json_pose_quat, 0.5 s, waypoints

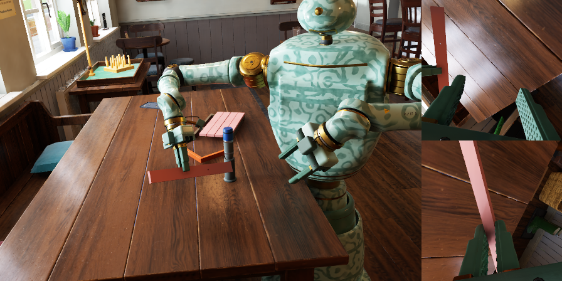R 480 -335 164, 41 36 -84, 26 83 49, 10. L 500 -6 232, -6 -69 -72, 60 55 -58, 62. Base. Camera 1346 214 683, -82 -43 -39, -44 90 -6
{"right": {"position": [0.480, -0.335, 0.164], "rotation": [0.173, 0.181, 0.942, 0.225], "gripper": 0.010}, "left": {"position": [0.500, -0.006, 0.232], "rotation": [0.091, 0.307, 0.876, -0.361], "gripper": 0.062}, "base": [0.000, 0.000, 0.000]}

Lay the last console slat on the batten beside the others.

{"right": {"position": [0.529, -0.160, 0.207], "rotation": [0.250, 0.160, 0.897, 0.328], "gripper": 0.000}}
